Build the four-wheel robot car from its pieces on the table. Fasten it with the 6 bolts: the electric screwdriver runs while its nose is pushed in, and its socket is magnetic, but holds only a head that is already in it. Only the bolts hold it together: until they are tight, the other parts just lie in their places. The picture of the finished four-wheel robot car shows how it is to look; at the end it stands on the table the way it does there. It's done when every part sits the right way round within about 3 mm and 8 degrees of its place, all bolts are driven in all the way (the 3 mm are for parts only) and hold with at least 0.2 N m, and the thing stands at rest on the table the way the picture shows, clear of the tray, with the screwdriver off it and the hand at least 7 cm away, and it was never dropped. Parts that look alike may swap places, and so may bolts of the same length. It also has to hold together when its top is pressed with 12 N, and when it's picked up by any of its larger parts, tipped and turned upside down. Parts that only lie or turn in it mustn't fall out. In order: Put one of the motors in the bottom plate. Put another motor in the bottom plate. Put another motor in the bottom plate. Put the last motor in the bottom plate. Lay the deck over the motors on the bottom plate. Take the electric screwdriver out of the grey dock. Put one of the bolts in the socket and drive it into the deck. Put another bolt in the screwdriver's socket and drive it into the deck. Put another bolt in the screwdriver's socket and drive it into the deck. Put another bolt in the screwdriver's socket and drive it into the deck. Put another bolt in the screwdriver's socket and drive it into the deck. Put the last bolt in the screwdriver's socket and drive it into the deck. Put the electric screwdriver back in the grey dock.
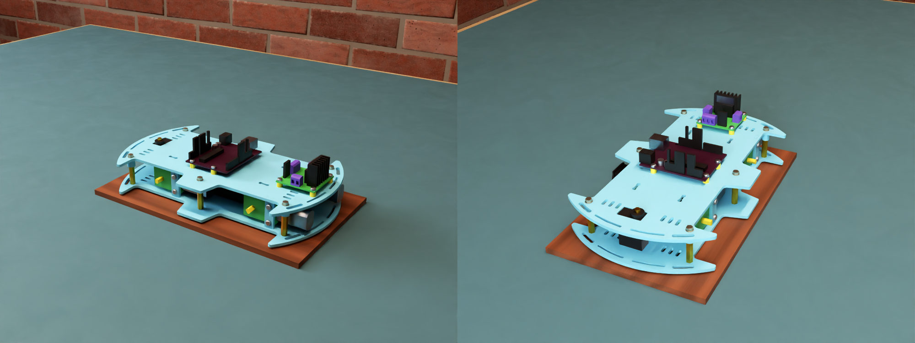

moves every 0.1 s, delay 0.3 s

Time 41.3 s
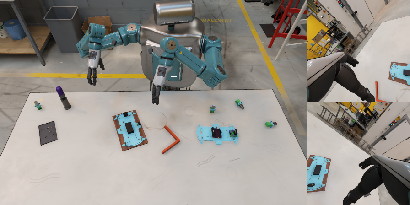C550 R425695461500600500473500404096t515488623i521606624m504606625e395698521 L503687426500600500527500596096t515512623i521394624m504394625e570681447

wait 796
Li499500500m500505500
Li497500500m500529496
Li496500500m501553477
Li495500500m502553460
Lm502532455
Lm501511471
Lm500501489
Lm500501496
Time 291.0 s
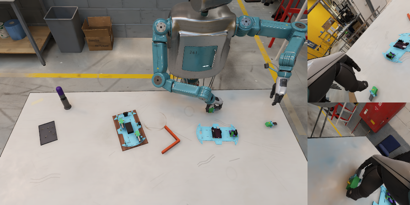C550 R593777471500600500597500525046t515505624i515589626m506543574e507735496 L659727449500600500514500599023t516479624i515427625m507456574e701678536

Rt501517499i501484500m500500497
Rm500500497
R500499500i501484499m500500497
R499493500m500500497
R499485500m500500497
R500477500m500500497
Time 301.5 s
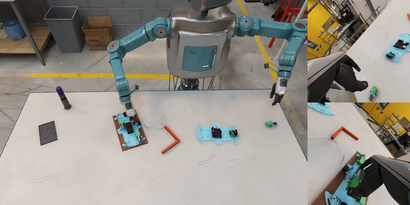C550 R463768446494599511535512407043t515508624i516587626m506545563e438708532 L659727449500600500514500599023t516479624i515427625m507456574e701679536

R500509501
R500505500
R500502499
R501501499
hold
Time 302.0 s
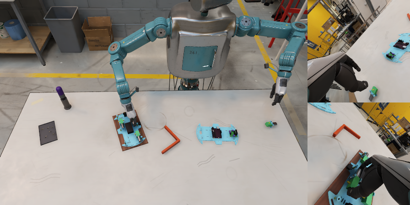C550 R464774447495599510535511407043t515508624i516587626m506545563e440710533 L659727449500600500514500599023t516479624i515427625m507456574e701679536

R501500500
R501500500
R502500501
hold
hold
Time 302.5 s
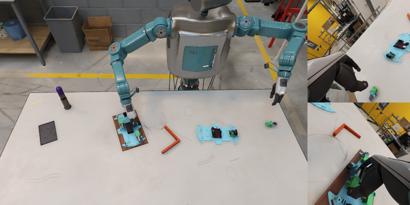C550 R464774447495599510535511407043t515508624i516587626m506545563e440711532 L659727449500600500514500599023t516479624i515427625m507456574e701679536

R500500500
R499501499
hold
R500500498
R500501499498500499500
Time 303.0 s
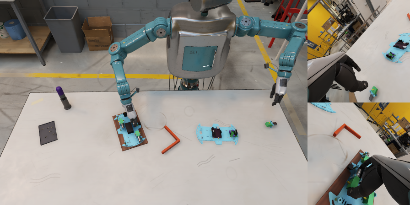C550 R464774447495599510535511407043t515508624i516587626m506545563e440711532 L659727449500600500514500599023t516479624i515427625m507456574e701679536

R499501501495500498500
R499500503492500497500
R499500503492500497500
R499501502494500498500
R499501501
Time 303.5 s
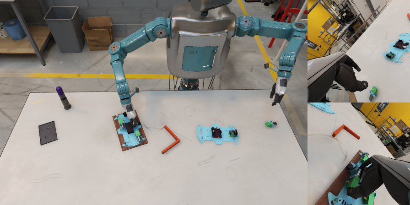C550 R464775447497600505535506407043t516508624i516587625m506545563e440711534 L659727449500600500514500599023t516479624i515427625m507456574e701679536

R500501501
hold
hold
hold
hold
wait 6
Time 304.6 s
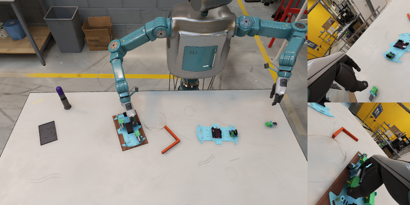C550 R464775447500600498535499406043t515508625i516587625m506545563e439710538 L659727450500600500514500599023t516479624i515427625m507456574e701679536

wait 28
R499501498500501500500
Rt501511499i500489500
R499501498t500503500i500498500
Rt499500500i500501500
Rt499499500i500502500
R500500499t500499500i500503500
Rt500499500i500503500
Rt500499500
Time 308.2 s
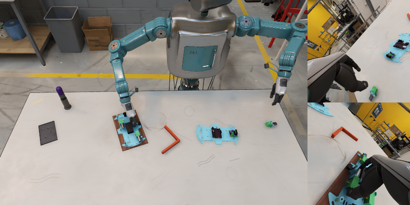C550 R464775447500600499534499406045t516506624i516588625m506545563e439710537 L659727450500600500514500599023t516479624i515427625m507456574e701679536

Rt499499500
R500498500
R500492500
R500484500e497494501
R499476500
R499471500m500500501
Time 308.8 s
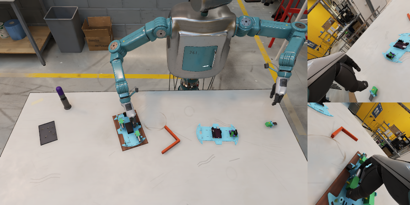C550 R464775446500600498534499406050t515503624i516591625m506545563e439710537 L659727449500600500514500599023t516479624i515427625m507456574e701679536

R499467500t500499500m500499505
R500465500m500499506
R500467500m500500506
R500475500i499500500m500500506
R500487500m500500505
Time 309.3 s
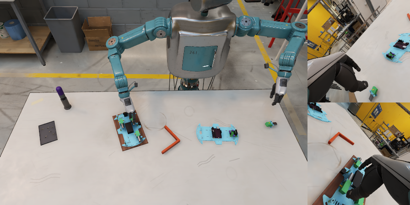C550 R464762446500600498534498406049t515503624i516591625m506545564e436703538 L659727449500600500514500599023t516479624i515427625m507456574e701679536

Rm500499504
hold
R500500500
hold
hold
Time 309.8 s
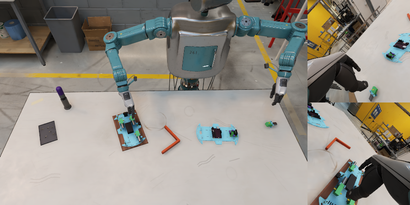C550 R464751446500600498534498406050t515503624i515591625m506544573e433696538 L659727450500600500514500599023t516479624i515427625m507456574e701679536

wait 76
B499503497
B497511488
B495523477
B492534466
B490544456
B489551448
L500500500 B488557442
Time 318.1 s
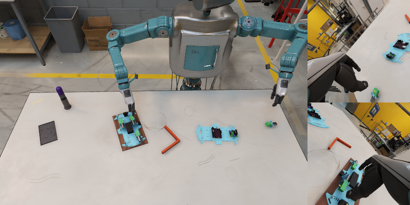C550 R464752451500600498531499405049t515503624i515591625m506543574e438696544 L659727447500600500518500598023t516479624i515427625m507456574e705679532

B487561438
B487563436
B488563436
B488561439
B489556443
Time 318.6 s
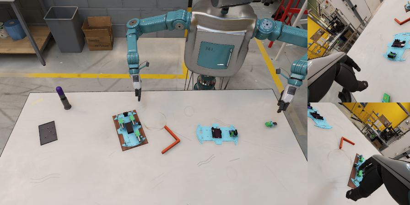C550 R474751483500600498509498400049t515503624i515591625m506543574e465696576 L664727435500600500539500592023t516479624i515427625m507456574e725679510

B490549450
B491540458
B493530468
B495520479
B498509491
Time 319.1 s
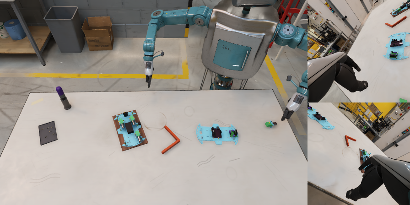C550 R491751510499600498487498401049t515503624i515591625m506543574e503696603 L666727422500600500558500581023t516479624i515427625m507456574e742679482

hold
hold
hold
hold
hold
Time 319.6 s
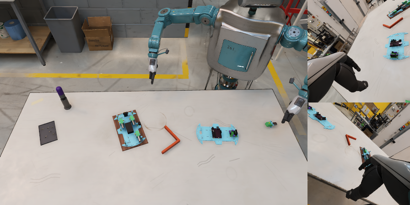C550 R495752516499600499482498402049t515503624i515591625m506543574e516696610 L665727419500600500563500578023t516479624i515427625m507456574e745679472

hold
hold
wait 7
L501503501502502501500t499504500i500496500
L505512504506506504500t499510500i500490500
L509520507510509507500t499515500i500486500
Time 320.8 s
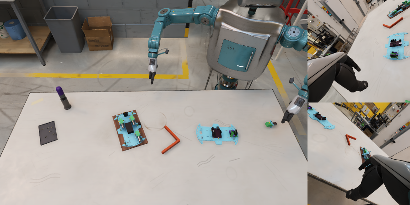C550 R495751516499600499482499402049t515503624i515591625m506543574e516696610 L665727419500600500563500578023t516479624i515427625m507456574e745679472

L511523508511511509500t500518500i500483500
L511524508512512510500t500515500i500486500
L510525508512512510500
L509525508512511510500
L509525508513512509500
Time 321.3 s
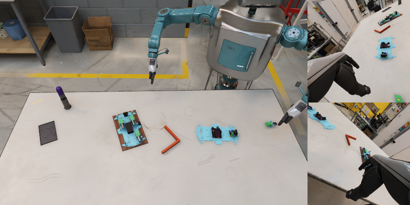C550 R495751516499600499482498402049t515503624i515591625m506543574e516696610 L668736423490599514573497568049t515496625i515409626m507456574e748678475

L510525508513512509500
L510525508512512510500
L509525509512512510500
L509526509512512510500
L509526509512512510500
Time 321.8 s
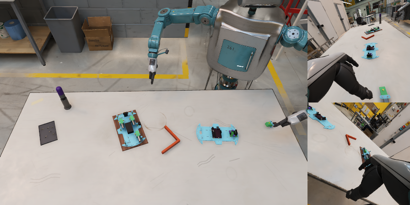C550 R495751516499600499482499402049t515503624i515591625m506543574e516696610 L673747428480591537585497552058t515503624i515404625m507456574e746682474

L509525508512513509500
L509525508512513509500
L508526508512512508500
L507523507510510507500
L504513504506506504500
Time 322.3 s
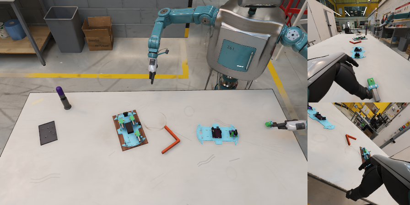C550 R495751516499600499482499402049t515503624i515591625m506543574e516696610 L678762434475574562595506530058t515503624i515404625m507456574e737694467

hold
hold
hold
L500500500
hold
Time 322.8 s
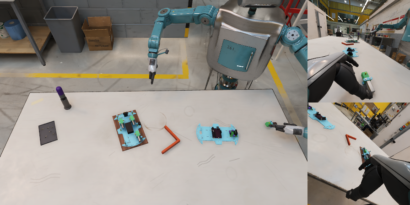C550 R495751516499600499482499402049t515503624i515591625m506543574e515696610 L680769437477564573597512520058t515503624i515404625m507456574e725707462

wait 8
L499504503
L497510508
L495515512
L495518514501500500500
L495517513
L496514510
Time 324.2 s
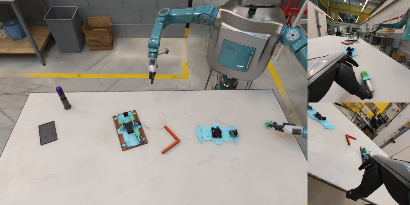C550 R495751516499600499482499402049t515503624i515591625m506543574e516696610 L680770438477564573597512520058t515503624i515404625m507456574e725707463

L498510507
hold
hold
Lt500498500i500502500
Lt500495500i500505500
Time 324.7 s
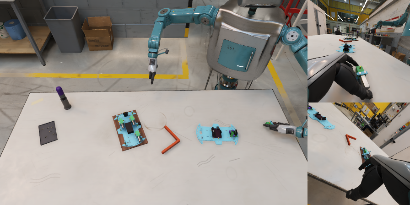C550 R495751516499600499482499402049t515503624i515591625m506543574e516696610 L677778444477564574597511520058t515503624i515404625m507456574e725711465

hold
Lt499495500i500504500
Lt499496500i500505500
Lt500496500
Lt500496500i500505500
Lt500496500i500499500
Lt500498500i500503500
Lt500492500i501509500m500500498
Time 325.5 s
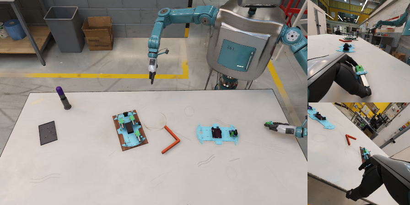C550 R495751516499600499482499402049t515503624i515591625m506543574e516696610 L677778444477564574597511520047t515496625i515412625m507456574e725711465

Lt500486500i501516500m500500497
Lt501484500i502517500m500500497
Lt501483499i501517499m500500497
Lm500500497
Lm500500497
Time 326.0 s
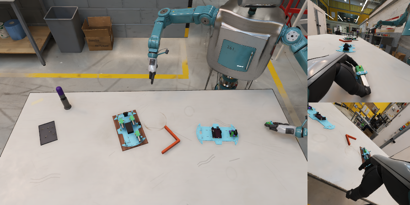C550 R495751516499600499482499402049t515503624i515591625m506543574e516696610 L677778444477564574597511520044t515494625i515414626m507456571e725711465

Lm500500497
L500499500m500500497
L500491500m500500497
L501481499m500500497
L501470498
L500464499m500499498
L499463500
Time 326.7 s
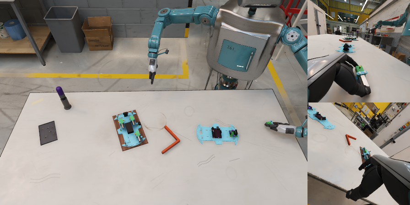C550 R495751516499600499482499402049t515503624i515591625m506543574e516696610 L677777444477564574597511520044t515494624i515414626m507456566e726710465

L498468501
L499481501
L500493500
hold
hold
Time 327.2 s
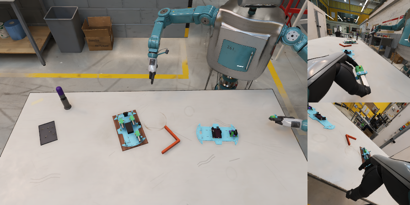C550 R495751516499600499482499402049t515503624i515591625m506543574e516696610 L677760444477564573597511520044t515494624i515414626m507455563e735700467

hold
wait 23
B500499500
B502496500
B505491500
B509485500
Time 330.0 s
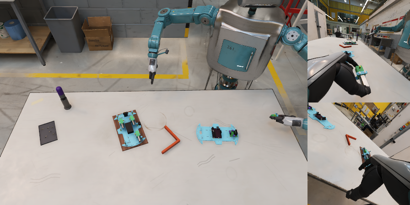C550 R495751516499600499482499402049t515503624i515591625m506543574e516696610 L677759444477564574597512520044t515494624i515414626m507455563e736699467

B512479500
B515474500
B518468500
B521463500
B524459500
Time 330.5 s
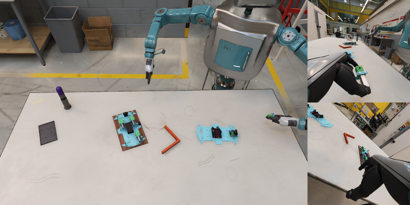C550 R488751516499600499482499402049t515503624i515591625m506543574e508696610 L670759444477564574597512520044t515494624i515414626m507455563e729699467

B526455500
B528451501
B530448501
B531445500
B533442500
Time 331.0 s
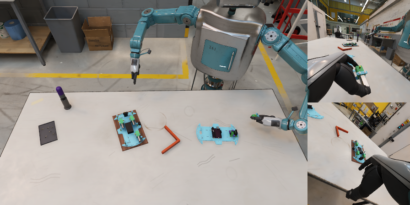C550 R464751515499600499482499402049t515503624i515591625m506543574e484696609 L646759443477564574597512520044t515494624i515414626m507455563e705699467

B534440500
B535439500
B535438500
B535438501
B535438501
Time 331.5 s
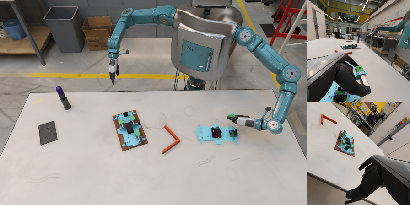C550 R432751514499600499482499402049t515503624i515591625m506543574e449696608 L615759443477564574597512521044t515494624i515414626m507455563e669699466

B535438500
B535440500
B534442500
B532444500
B530446500
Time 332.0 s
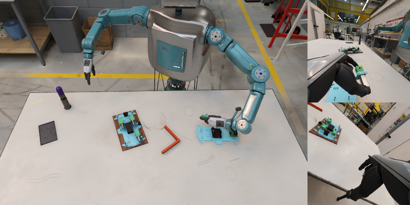C550 R389751513499600499482499402049t515503624i515591625m506543574e409696608 L571759442477564574597512521044t515494624i515414626m507455563e630699466

B529450500
B527454500
B524458500
B521462501
B519466501
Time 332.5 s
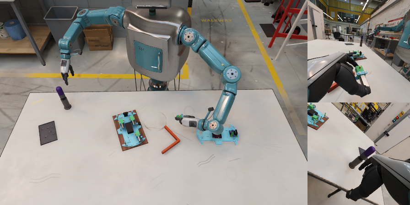C550 R354752513499600499482499402049t515503624i515591625m506543574e374696607 L536759441477564573597511521044t515494624i515414626m507455563e595699465

B516472500
B513477500
B510483500
B506489500
B503494500
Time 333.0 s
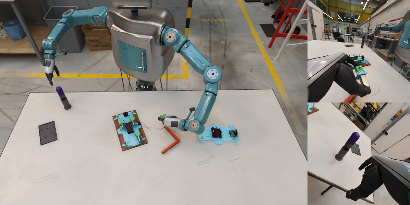C550 R331752512499600499482499402049t515503624i515591625m506543574e351696606 L513759441477564573597511521044t515494624i515414626m507455563e572699464

hold
hold
hold
hold
hold
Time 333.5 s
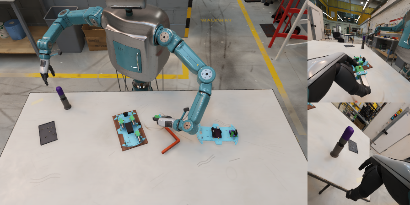C550 R324751512499600499482499402049t515503624i515591625m506543574e345696606 L507759441477564573597511521044t515494624i515414626m507455563e565699464

hold
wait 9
L495500498496503502500
L487500494490506505500
L483499492486508508500
L483499492485509508500
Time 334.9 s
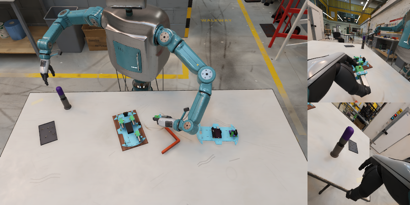C550 R325751512499600499482499402049t515503624i515591625m506543574e345696606 L507759441477564573597512521044t515494624i515414626m507455563e566699464

L484500492485509508500
L483501492486509508500
L483501491486509508500
L483501491485508508500
L484501492485508508500
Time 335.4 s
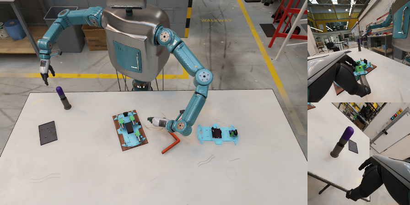C550 R325751512499600499482499402049t515503624i515591625m506543574e345696606 L499759436478578559596527500044t515494624i515414626m507455563e562701462

L483500493485509508500
L483500493485509507500
L483500493486509507500
L483500492486509508500e490501494
L483501492485508508500
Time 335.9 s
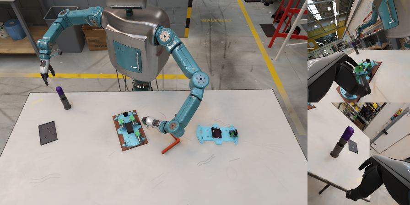C550 R325751512499600499482499402049t515503624i515591625m506543574e345696606 L491760431475587542591536479044t515494624i515414626m507455563e556704459

L484502492485508508500
L484502492486509508500
L484501492486509508500
L484501492485509508500
L484502492485508508500
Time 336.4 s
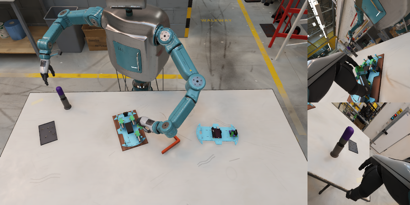C550 R325751512499600499482499402049t515503624i515591625m506543574e345696606 L481761426467592520579539452044t515494624i515414626m507455563e552706457

L483502492485508508500
L484502492485509507500
L484502492486509507500
L485502492486508508500
L484502493485508508500
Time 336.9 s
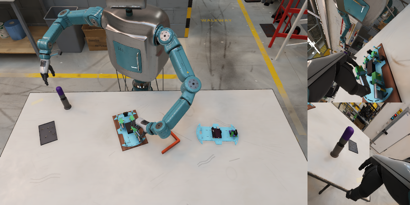C550 R325751512499600499482499402049t515503624i515591625m506543574e345696606 L473762421457590503566533433044t515494624i515414626m507455563e546708455

L484503493485509508500
L484505492486509507500e487502497
L487510493489507506500
L492515496492504504500
L496512499496502502500
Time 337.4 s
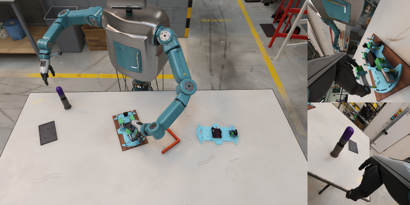C550 R325751512499600499482499402049t515503624i515591625m506543574e345696606 L463763416443581486548519414044t515494624i515414626m507455563e540711454

L499505500
L500501500
hold
hold
hold
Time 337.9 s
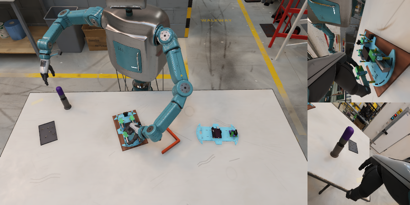C550 R325751512499600499482499402049t515503624i515591625m506543574e345696606 L460768414439577482542512410044t515494624i515414626m507455563e535713453

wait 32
L500505500
L500512501500501501500
L500515501
L499513500499501500500
L499509500
L500505500
L500502500
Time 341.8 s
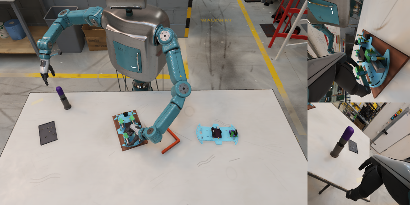C550 R325751512499600499482499402049t515503624i515591625m506543574e345696606 L460772414438576482541513410044t515494624i515414626m507455563e533715454

L501501500
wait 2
L501501500
L502501500
hold
L502500501
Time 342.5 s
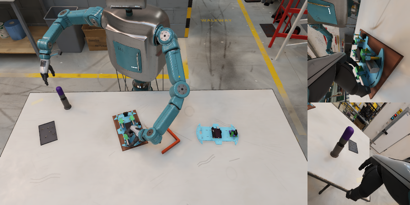C550 R325751512499600499482499402049t515503624i515591625m506543574e345696606 L460775414438576482541511409044t515494624i515414626m507455563e531716454

L501500500
L500500499
hold
L500500498
L500501499498500499500
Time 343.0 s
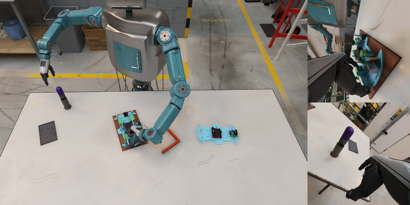C550 R325751512499600499482499402049t515503624i515591625m506543574e345696606 L460775414438576482541511409044t515493624i515414625m507455563e532716454

L499501501494500498500
L499501502492500497500
L499500502493499497500
L499500502495500498500
hold
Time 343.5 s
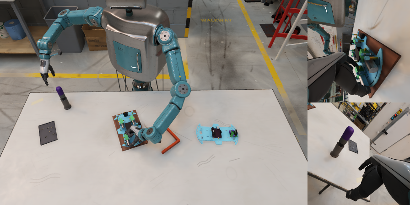C550 R325751512499600499482499402049t515503624i515591625m506543574e345696606 L460776414440577478541506409044t515493624i515414625m507455563e533716454

L500501501
L500501501500500501500
hold
hold
hold
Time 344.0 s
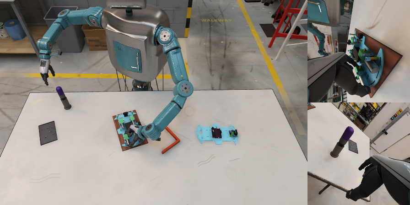C550 R325751512499600499482499402049t515503624i515591625m506543574e345696606 L460776414442577473541499409044t515493624i515414625m507455563e536715455

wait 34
L500500499
L499500498
L499500497t501492500i501508500
Lt500501500i500501500
Li500499500
L500500499t500502500i500499500
